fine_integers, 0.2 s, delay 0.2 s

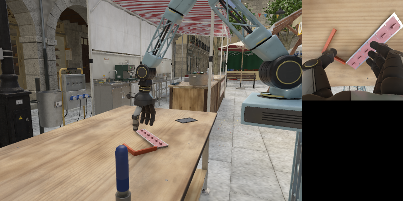R 670 140 875, 11 0 -99, 9 -100 1, 95, tips 0 -61 176, 30 58 178, 0 58 178, -30 58 178. Base. Camera 82 1012 1177, 51 -84 -16, -86 -52 0
67010,14015,87533,31255,1407,1760,9524,0,-6051,17587,3034,5806,17817,0,5804,17771,-3034,5787,17752,0,0,0

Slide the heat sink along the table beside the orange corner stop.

67773,8851,87327,30710,-5325,585,9599,0,-6033,17578,3034,5893,17811,0,5838,17771,-3034,5823,17751,0,-1,0
